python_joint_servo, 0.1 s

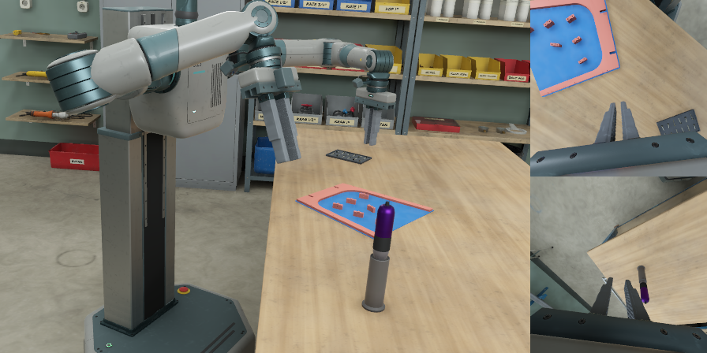R joints 100 67 -77 117 -100 99 -122, 584 -415 314, 40 -14 -90, 19 98 -7, 27. L joints 86 72 -83 118 -90 93 115, 494 423 141, 0 -1 -100, -94 35 0, 12. Torso joints 636. Base. Camera 1021 -1373 632, -43 84 -33, 88 47 6
right.servo_j([1.751, 1.163, -1.338, 2.050, -1.738, 1.730, -2.128])
right.gripper.move(0.027)
left.servo_j([1.499, 1.264, -1.452, 2.058, -1.567, 1.620, 2.009])
left.gripper.move(0.012)
torso.move(0.636)
base.move(0.000, 0.000, 0.000)

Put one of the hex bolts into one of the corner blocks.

right.servo_j([1.754, 1.158, -1.337, 2.054, -1.737, 1.734, -2.121])
left.servo_j([1.498, 1.268, -1.453, 2.054, -1.568, 1.618, 2.001])
base.move(-0.001, 0.005, 0.029)
